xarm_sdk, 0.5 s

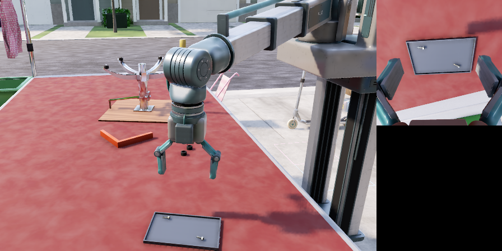R 660 555 102, 1 0 -100, -93 36 0, 96. Base. Camera 783 1169 456, -19 -91 -36, -98 20 0
arm.set_servo_cartesian([660.4, 555.1, 102.2, -179.8, 0.2, -111.1])
arm.set_gripper_position(850)
base.move(0.0, 0.0, 0.0)

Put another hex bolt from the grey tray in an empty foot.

arm.set_servo_cartesian([658.5, 563.0, 96.7, -180.1, 0.2, -110.1])
